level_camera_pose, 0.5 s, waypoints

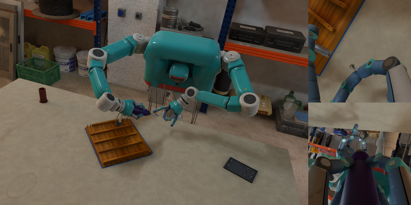R 14 735 1074, 73 48 48, -32 -38 87, 29, tips 0 -21 123, 21 0 122, 0 22 122, -21 0 122. L 149 828 1161, -64 76 -13, -21 0 98, 0, tips 0 5 111, 76 0 122, 0 -6 111, -75 0 122. Base. Camera 915, 6 53 85, 99 -12 0
R503684518573548548468462587029t500500500i500500500m500500500r500500500 L537707540436576487479500598000t500500500i500500500m500500500r500500500 B500500500

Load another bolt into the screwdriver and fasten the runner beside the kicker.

R506682522573554542481457588014t501525485i466495477m505471482r530495481 Lt500496497m500507494
